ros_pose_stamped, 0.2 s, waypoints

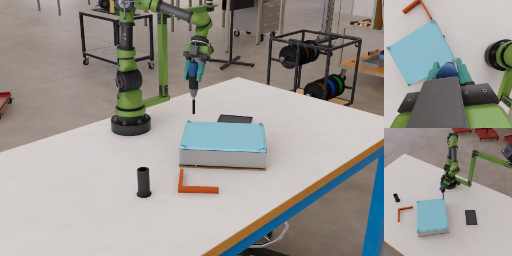R 276 95 266, 17 -43 -89, -93 -38 1, 41. Camera 1523 -1155 803, -65 65 -39, 71 71 0
pose: {position: {x: 0.2756, y: 0.0954, z: 0.2662}, orientation: {x: 0.807, y: -0.542, z: 0.194, w: 0.135}}
gripper: {position: 0.0413}

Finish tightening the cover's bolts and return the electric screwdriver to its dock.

pose: {position: {x: 0.3095, y: 0.1243, z: 0.2662}, orientation: {x: 0.826, y: -0.511, z: 0.199, w: 0.127}}
gripper: {position: 0.0014}
